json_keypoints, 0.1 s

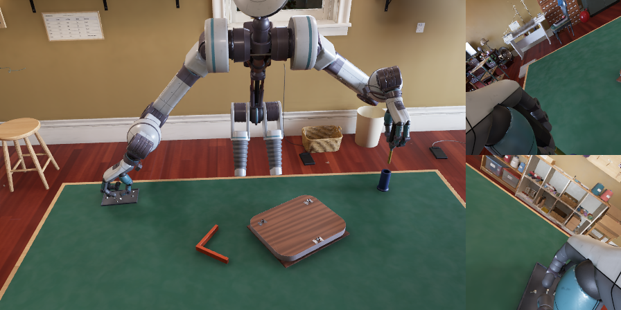R 485 -623 786, 2 -2 -100, 8 -100 2, 3, tips 24 42 133, 27 75 135, 9 55 93. L 461 504 996, 4 1 -100, -96 -27 -4, 23, tips 22 -36 153, 34 -80 155, 10 -80 155. Base. Camera 1793 -144 1795, -85 0 -53, 2 100 -3
{"right": {"points": [483.1, -620.8, 905.5, 484.0, -612.1, 785.3, 485.7, -634.5, 785.8], "thumb": [24.3, 42.0, 133.3], "index": [27.1, 75.1, 135.4], "middle": [8.9, 54.8, 92.8]}, "left": {"points": [455.8, 502.8, 1115.5, 440.0, 497.8, 994.7, 481.4, 509.4, 996.5], "thumb": [21.9, -36.4, 153.1], "index": [33.6, -79.8, 154.6], "middle": [9.9, -79.8, 154.5]}, "base": [0.0, 0.0, 0.000]}

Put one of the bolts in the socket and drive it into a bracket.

{"right": {"points": [488.1, -624.4, 897.3, 490.2, -615.9, 777.1, 491.6, -638.6, 777.6], "thumb": [24.4, 41.8, 133.4], "index": [27.1, 75.2, 135.5], "middle": [9.0, 54.8, 92.9]}, "left": {"points": [455.6, 502.6, 1116.7, 447.1, 499.6, 996.2, 473.9, 507.1, 997.4], "thumb": [24.4, -63.4, 144.1], "index": [32.0, -66.5, 149.8], "middle": [8.2, -64.7, 147.7]}}
